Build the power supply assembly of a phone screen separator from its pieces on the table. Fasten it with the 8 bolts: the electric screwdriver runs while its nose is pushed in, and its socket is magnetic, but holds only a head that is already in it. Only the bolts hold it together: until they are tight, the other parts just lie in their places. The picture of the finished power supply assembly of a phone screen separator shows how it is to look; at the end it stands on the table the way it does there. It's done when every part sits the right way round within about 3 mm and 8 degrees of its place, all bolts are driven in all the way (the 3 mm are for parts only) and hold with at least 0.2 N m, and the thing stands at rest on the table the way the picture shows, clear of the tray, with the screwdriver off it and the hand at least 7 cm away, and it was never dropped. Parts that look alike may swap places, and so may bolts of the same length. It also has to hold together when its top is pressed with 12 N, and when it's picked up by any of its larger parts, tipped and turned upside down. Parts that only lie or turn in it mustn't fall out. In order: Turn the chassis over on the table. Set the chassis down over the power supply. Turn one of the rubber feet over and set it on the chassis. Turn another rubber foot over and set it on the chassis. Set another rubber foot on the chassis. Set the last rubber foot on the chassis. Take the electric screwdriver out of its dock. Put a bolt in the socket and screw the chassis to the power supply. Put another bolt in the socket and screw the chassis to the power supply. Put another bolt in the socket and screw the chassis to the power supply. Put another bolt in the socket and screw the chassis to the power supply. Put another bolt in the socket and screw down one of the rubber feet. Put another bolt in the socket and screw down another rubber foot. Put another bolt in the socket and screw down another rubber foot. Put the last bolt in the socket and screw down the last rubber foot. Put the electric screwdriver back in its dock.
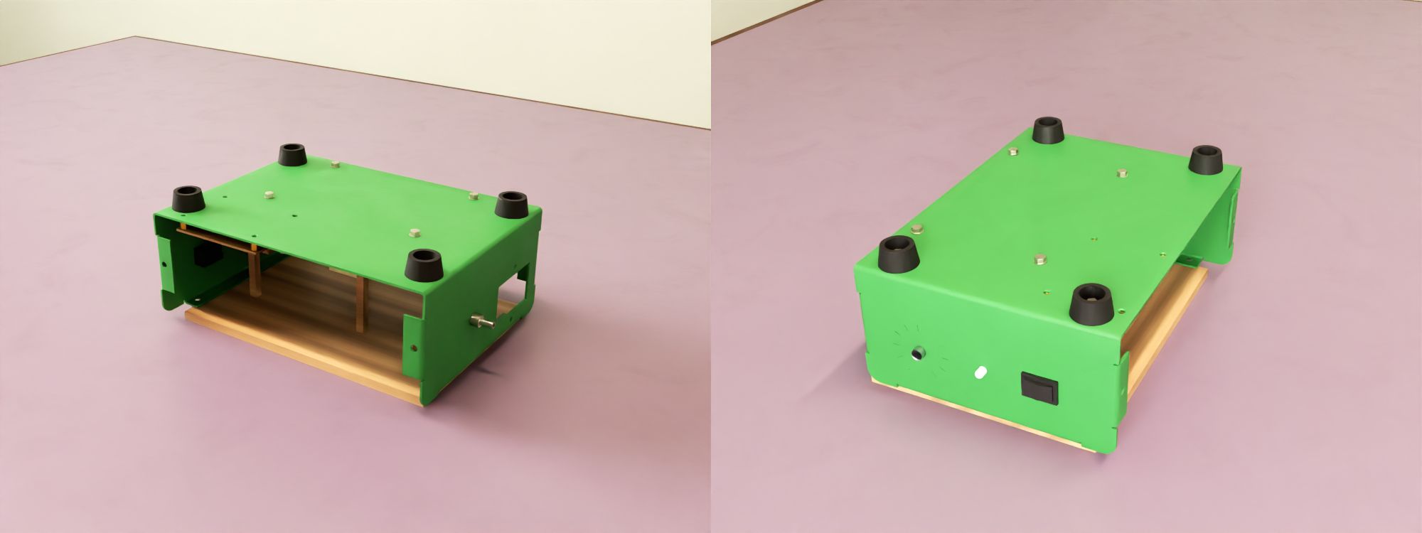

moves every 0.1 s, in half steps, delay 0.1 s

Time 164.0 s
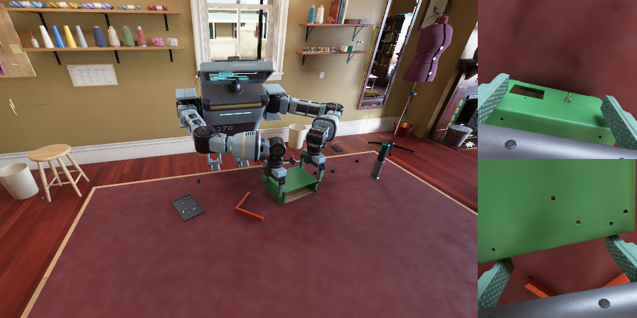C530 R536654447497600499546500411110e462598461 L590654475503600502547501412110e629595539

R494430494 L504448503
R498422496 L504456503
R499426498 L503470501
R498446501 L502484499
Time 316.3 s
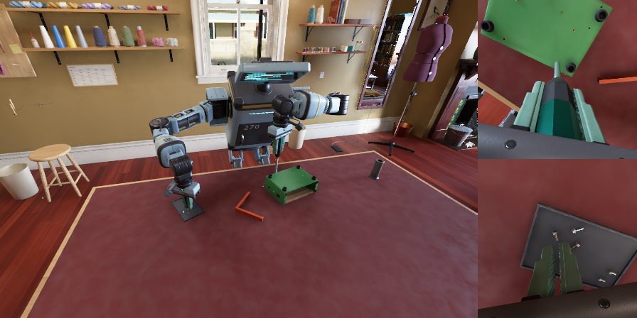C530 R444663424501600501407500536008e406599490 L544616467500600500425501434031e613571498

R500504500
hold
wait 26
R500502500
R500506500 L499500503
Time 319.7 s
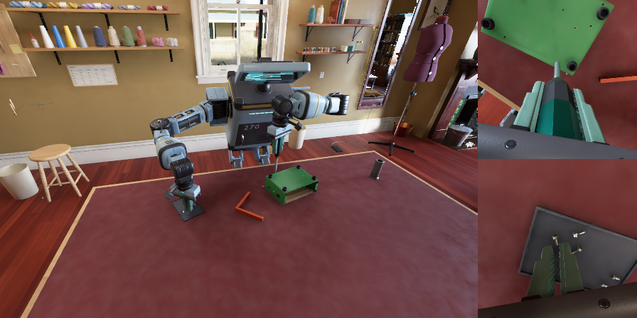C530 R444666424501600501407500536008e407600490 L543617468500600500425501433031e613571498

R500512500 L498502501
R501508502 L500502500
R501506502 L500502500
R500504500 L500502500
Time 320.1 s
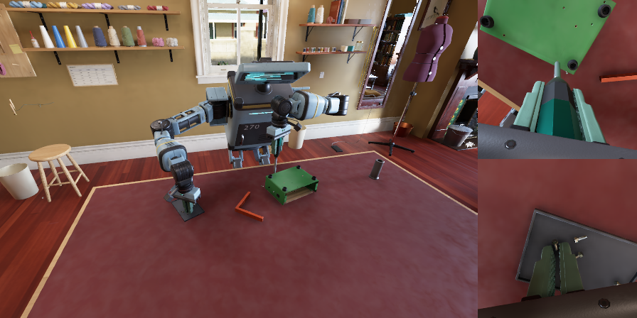C530 R444669424501600501407500536008e407601490 L543618468500600500425501433031e613571497

R499502498
L500500500
hold
R500500500500500500497
hold
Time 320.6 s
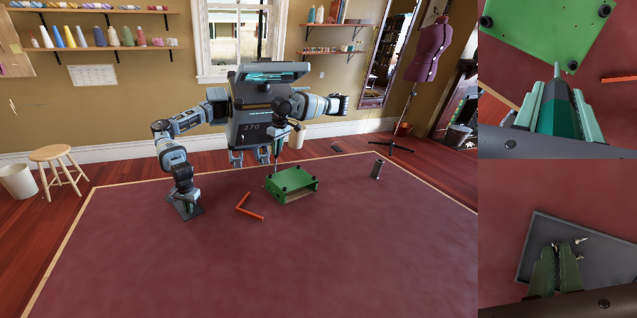C530 R444669424501600501407500536008e407601490 L543618468500600500425501433031e613572497

hold
hold
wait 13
L500500500
L498502501
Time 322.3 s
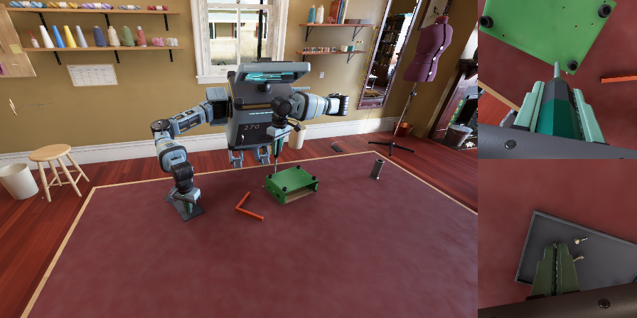C530 R444669424501600501407500536002e407601490 L543618468500600500425501433031e613572497

L501504502
L500504500
L500502500
L500502500
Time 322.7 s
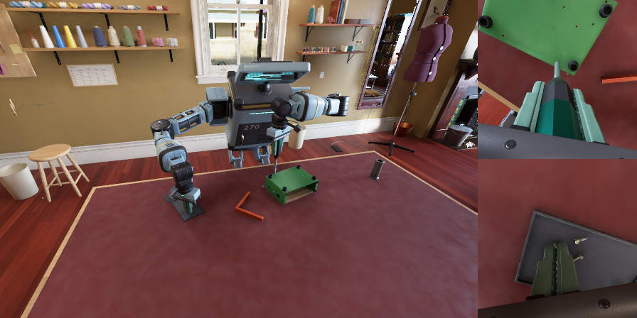C530 R444669424501600501407500536002e407601490 L543619468500600500425501433031e613572497

L500502500
L500502500
L501502502
L501502502
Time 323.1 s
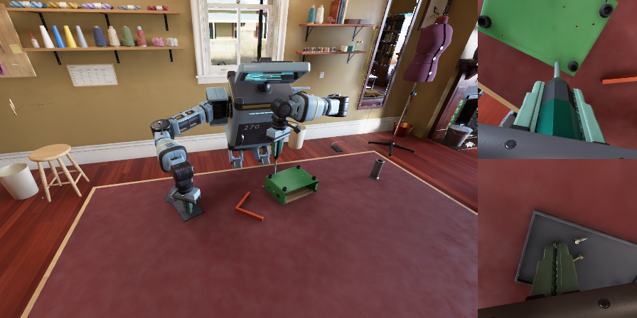C530 R444669424501600501407500536002e407601490 L543620468500600500425501433031e614573497

hold
hold
hold
hold
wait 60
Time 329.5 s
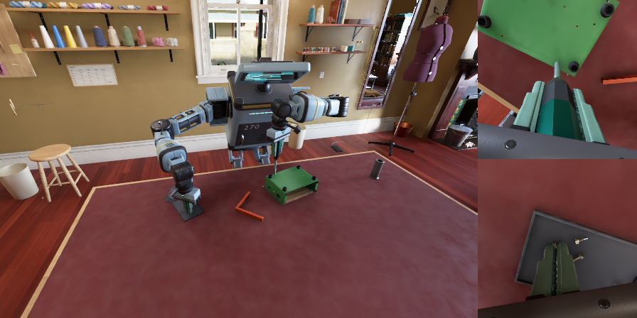C530 R444669424501600501407500536002e407601490 L543621468500600500425501433031e614573497

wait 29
R500498500
R500492500 L500494500
R503482501499498498500 L500486500
R507472505500494496500 L498476501
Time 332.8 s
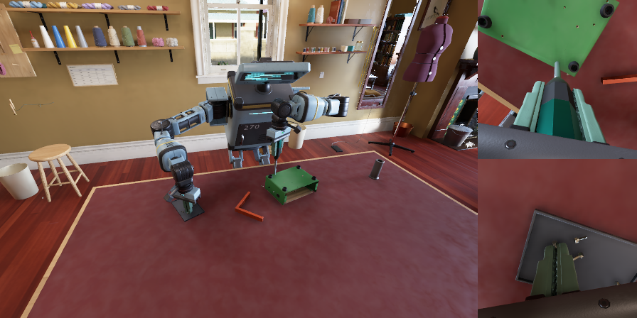C530 R445667424501600501406501535002e407601490 L543619468500600500425501433031e614572497

R518464513499486489500 L498468501
R537464521498474480500 L496462500e491474505
R557468533497462470500e481490520 L493460499
R574474544491450459500 L488464500
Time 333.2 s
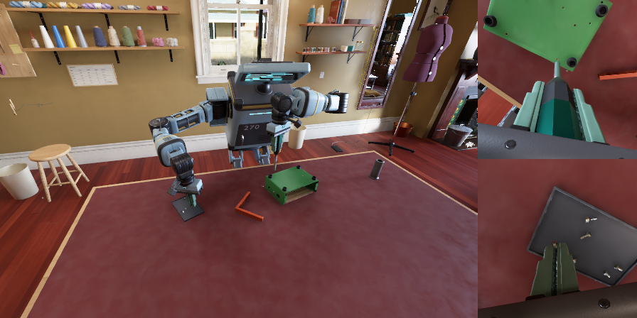C530 R452660428515599501403515517002e404599493 L542612468500600501425501433031e612568498

R586476548485440451500 L484470500
R590480555479438450500 L477482499
R592478555474440448500 L472486499
R590476555467442448500 L470488500
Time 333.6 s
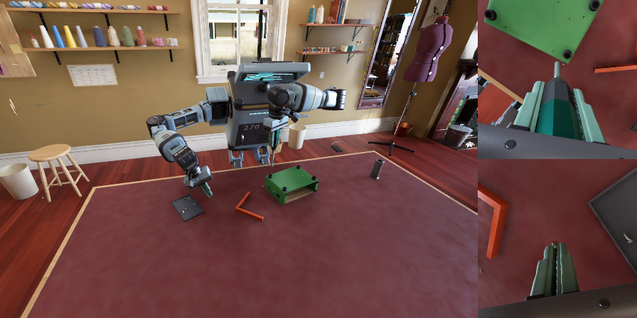C530 R472655440549587502417547470002e398600500 L537607468500600501425501433031e607565498

R588474556461446446500 L470490499
R589474554457450446500 L468490499
R590474551452454446500 L468488499
R589474549448458447500 L470488499
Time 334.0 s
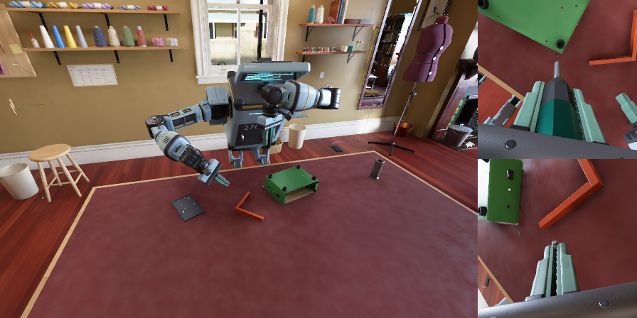C530 R491649452578562502459555427002e396602505 L530605468500600500425501433031e600564497

R586474548444466449500e501524506 L470490500
R584472549444472449500 L470490500
R577472549446478452500 L473490501
R568478545449484457500 L475490500
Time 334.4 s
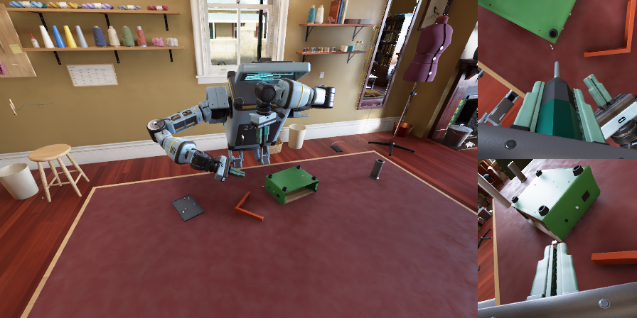C530 R507644461594534503491532406002e396607506 L524604468500600500425501433031e595563497

R561480540454490462500 L478492498
R543486529464494472500 L484494500
R527490520477496483500 L491496500
R514494508489498492500
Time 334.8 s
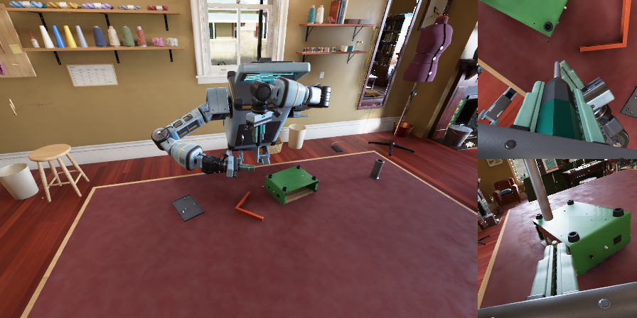C530 R519640468599511503502502400002e399619507 L520602468500600500425501433031e590562497

L498498501
hold
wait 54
L500500500
L499506503
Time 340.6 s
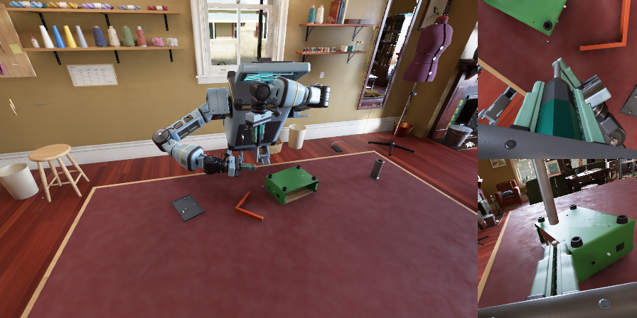C530 R520639469600509503503500400002e400622508 L520602468500600500425501433031e590562497

L496512505500498500500
L494518506500492500500
L494520506500480500500
L496514502500458500500
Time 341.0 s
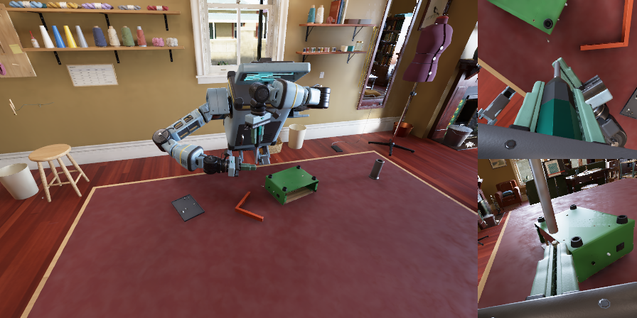C530 R520639469600509503503500400002e400622508 L519605469500600500427501431031e590563496

L498508501500438500500
L498504501500424500500
L500502500500418500500
L500502500500414500500e501482506
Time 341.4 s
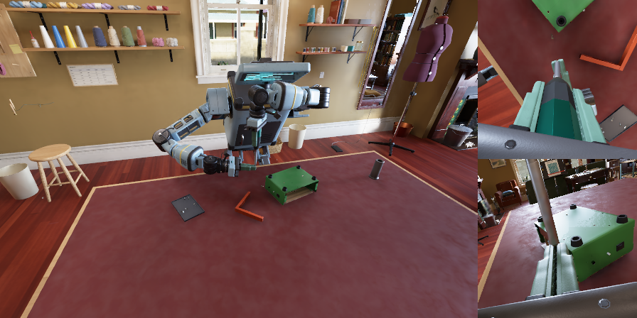C530 R520640469600509503503500400002e400622508 L519608469501600500470501405031e590562497

L500502500500412500500
L500502500500414500500
L498502501500414500500
L498502501498416501500
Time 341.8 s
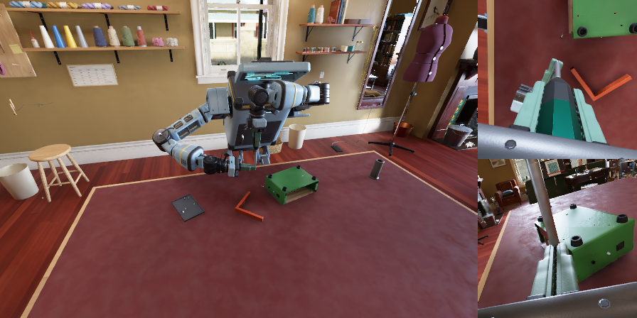C530 R520640469600509503503500400002e400621508 L519608469500600501535501406031e590558498

L499502503498424501500
L500502500501444502500
L500502500501464502500
L498502501500484500500
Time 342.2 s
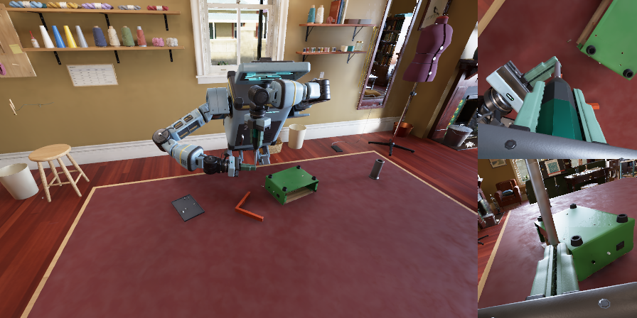C530 R520640469599510503503500400002e400621508 L519608469500600500575500434031e590556499

L498502501500496500500
hold
hold
hold
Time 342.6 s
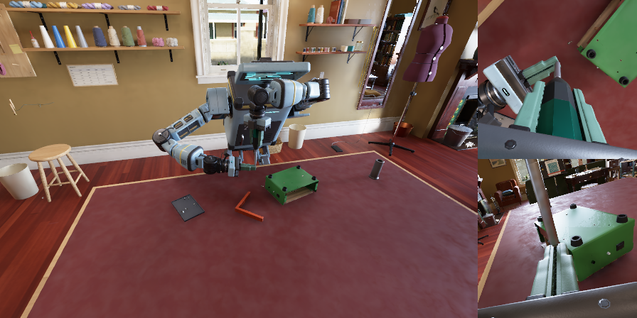C530 R520640469599510503503500400002e400621508 L519608469501600500579500438031e589556499

hold
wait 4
L500502500501516502500
L500502500501534502500e504504498
L500500500501554502500
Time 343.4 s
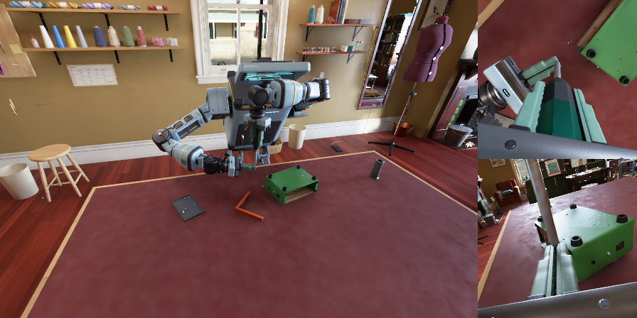C530 R520640469599510503503500400002e400621508 L519608469500600500576500435031e589556499

L500500500500574500500
L500502500500582500500
L500502500501584502500
L500502500501584502500
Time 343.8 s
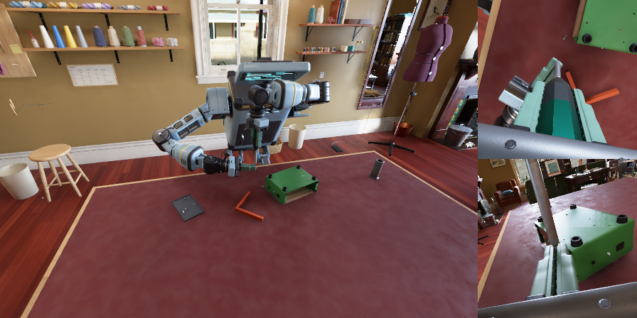C530 R520640469600509503503500400002e400621508 L519608469501600500535500406031e590558498

L500500500500584500500
L500500500500578500500
R500500500501500497500 L500500500501572502500
L500502500501570502500
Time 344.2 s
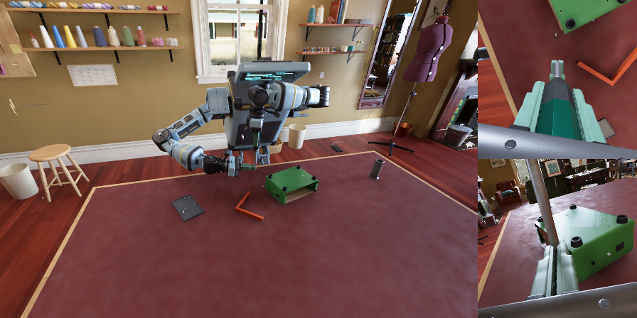C530 R520640469600509503503500400002e400621508 L519608469501600500474501403031e590562497

L500502500500566500500e499506498
L498500501500554500500
L499498503500538500500
L501498502500522500500
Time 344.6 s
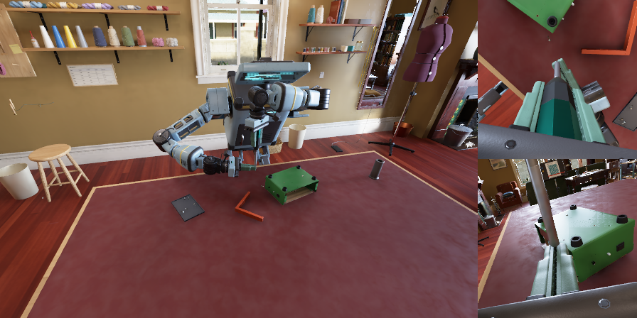C530 R520640469600508503503500400002e400622508 L519608469501600501432501427031e590564496

L501498502501508502500
hold
L500500500
hold
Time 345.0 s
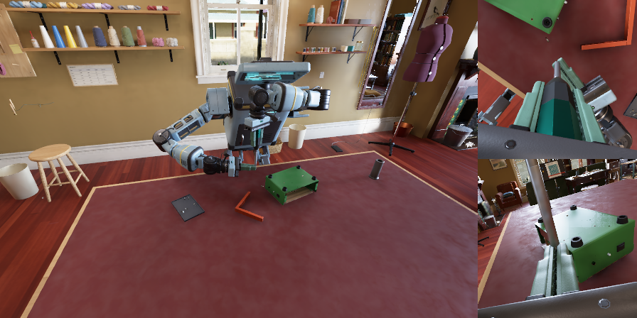C530 R520640469600508503503500400002e400622508 L519608469500600500425500434031e590565496

hold
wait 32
R500500500500500500510
hold
hold
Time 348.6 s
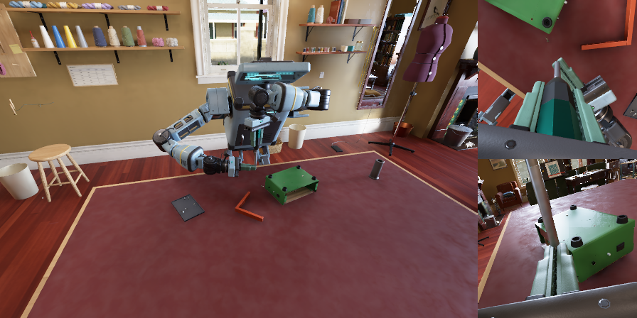C530 R520640469600508503503500400009e400622508 L519608469500600501425501434031e590565496

hold
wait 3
R498500501 L500496500
R494500501
R485498502501500502500 L500494500
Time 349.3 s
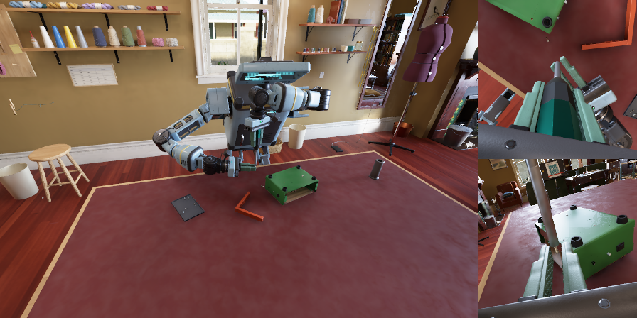C530 R519640469600508503503500400012e400622508 L519608469500600501425501434031e590565496

R474500498505500504500 L500490500
R459502493516502509500 L504486500
R449506487529504516497 L513488499
R445512480545508523507 L530496497
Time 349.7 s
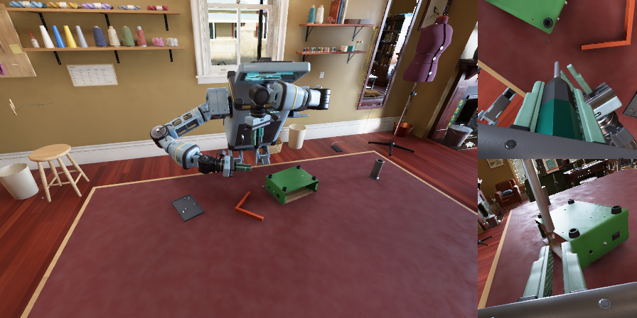C530 R511640468599515503501512401008e396614511 L520606469500600501425501434031e591564496

R446516473558512530500 L550504495
R449518469562518534500 L567512493
R449518466565524535500 L576518492
R448520467566528537500 L572524494
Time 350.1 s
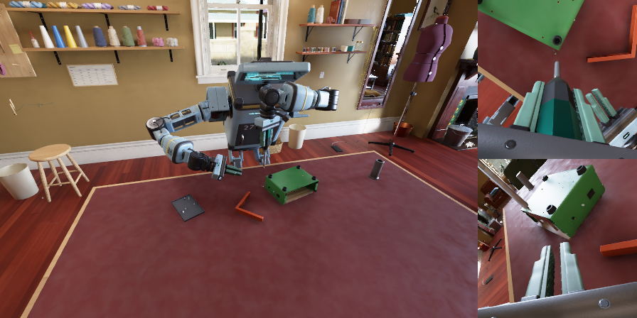C530 R501643462594535502484548414009e394606511 L531608468500600500425500434031e600565496

R444522465566532537500 L562528496
R443522463564538538500 L544526496
R444522465560542538500 L526522497
R442520466558548539500 L512516500e511502503
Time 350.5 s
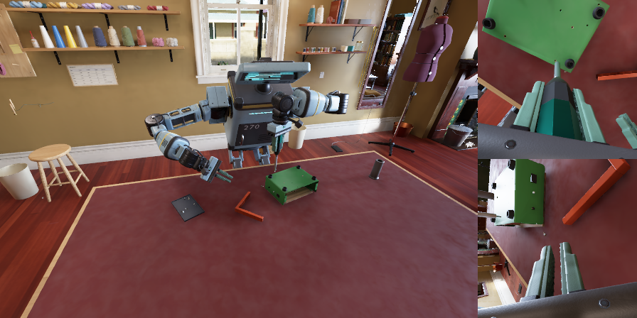C530 R487649453579561502445573460009e393601509 L544615467500600501425500434031e614570498

R441518468555550538500e504488486 L503510501
R441518468550554537500
R440516467545558537500 L500500500
R439520468544562538500
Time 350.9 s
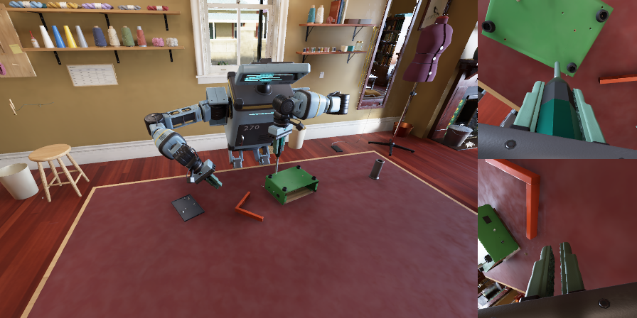C530 R473653446560580501421559515009e394599506 L544616467500600501425501434031e614570498

R439518468539564538500
R439516468535566538500
R439516468529568536500
R438514466525570537500
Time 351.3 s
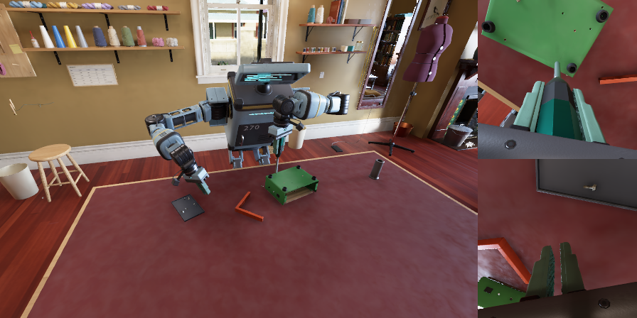C530 R460656439535594500430526566009e397599502 L544616467500600501425501434031e614570498

R439514468520570537500
R441516468514568533500
R445518471508564532500
R458520478505550525500e515498482
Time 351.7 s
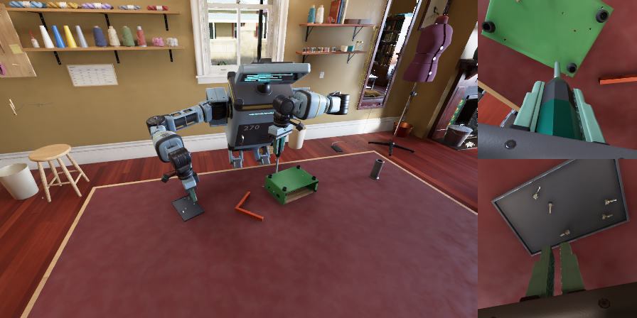C530 R448659432513599500464505593009e400599498 L544616467500600501425501434031e614570498

R473520485502534517500
R486518492500518509500
R492516498500508504500
R497508499
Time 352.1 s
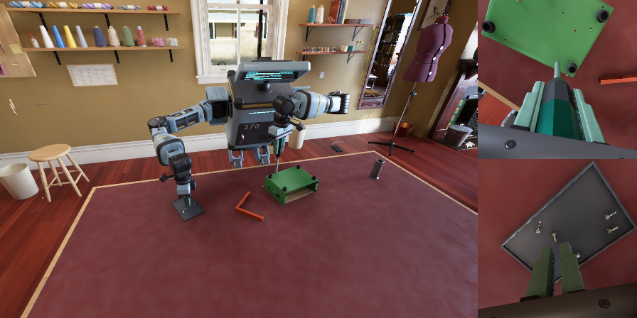C530 R442664429502600500486500599009e402600495 L544617467500600501425501434031e614570498

hold
hold
hold
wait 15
R500502500 L497498504
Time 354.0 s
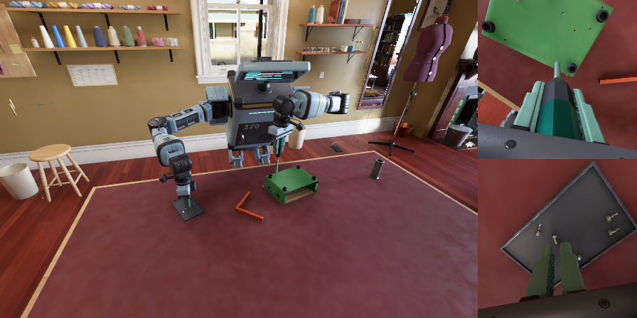C530 R442664429502600500486500599009e402600495 L544616467500600501425501434031e614570498

R501506502500498500500 L496500505
R501512502500496500500 L494500506
R500516500500494500500 L495502507
R499516498 L496502505
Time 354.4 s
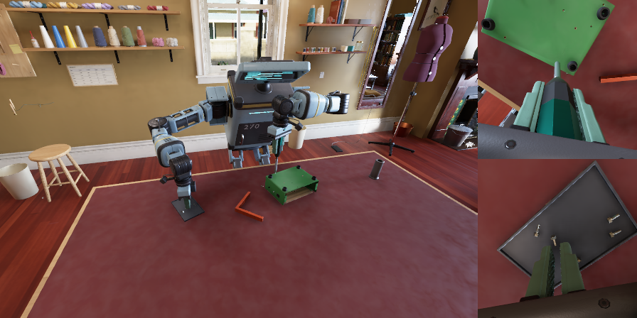C530 R443666429502600500484500599009e403600495 L543617468500600501425501434031e614570498

R500512500 L498502501
R500510500 L498502501
R500508500 L498502501
L500502500
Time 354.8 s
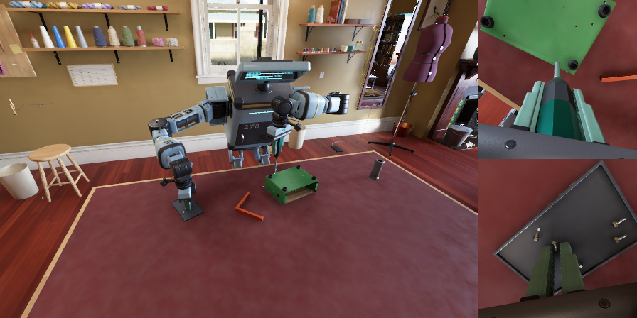C530 R443669429502600500483500598009e403602495 L543618468500600501425501434031e614570498

R498502501
R498500501500498500497
hold
R500500500
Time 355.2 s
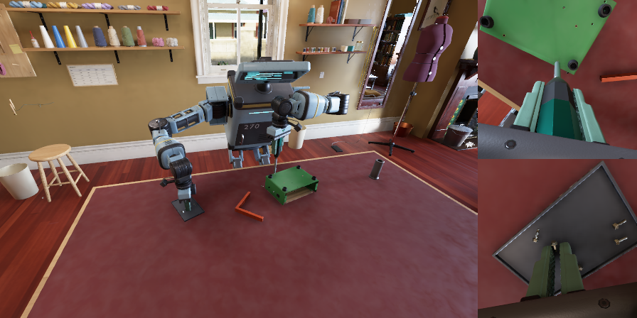C530 R442669429502600500482500598003e403602495 L543618468500600501425500434031e614570498

R500500500500500500497
hold
hold
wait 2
R500500500500500500507
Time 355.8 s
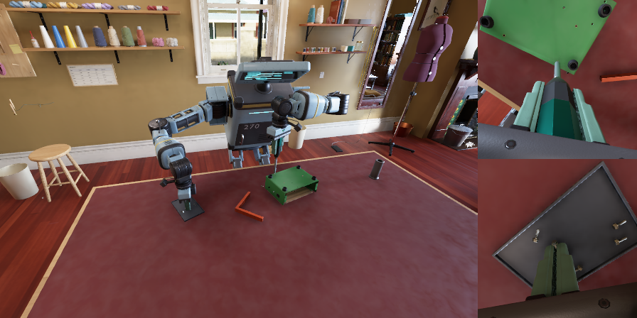C530 R442669429502600500482500598002e403602495 L543618468500600501425500434031e614570498

hold
hold
hold
hold
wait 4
